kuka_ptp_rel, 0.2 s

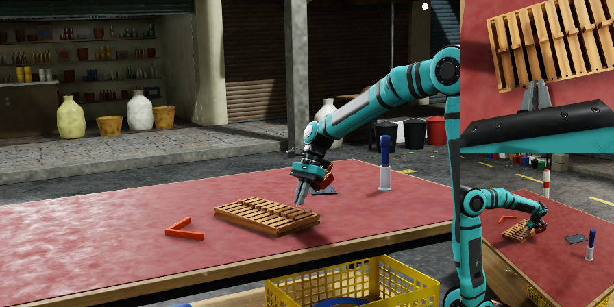R joints -2 2 115 29 67 73, 628 122 56, -5 45 -89, 99 12 0, 6. Base. Camera -666 1140 532, 85 -50 -19, -52 -85 -5

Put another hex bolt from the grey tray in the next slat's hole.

PTP_REL {A1 -0.01, A2 0.19, A3 0.07, A4 0.05, A5 -0.22, A6 -0.13}
GRIP(5.1)
